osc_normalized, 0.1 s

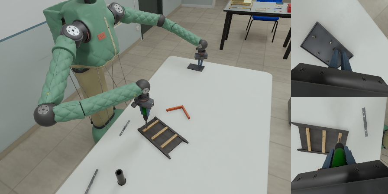R 623 -318 165, 0 -1 -100, -100 0 0, 31. L 732 591 25, -1 -1 -100, 89 46 -1, 11. Camera 1070 -1028 1011, -40 65 -65, 88 46 -8

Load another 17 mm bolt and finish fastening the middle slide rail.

[0.001, 0.000, -0.005, 0.000, 0.000, 0.000, 1.00, 0.001, -0.004, -0.015, 0.005, -0.007, 0.005, 0.80]
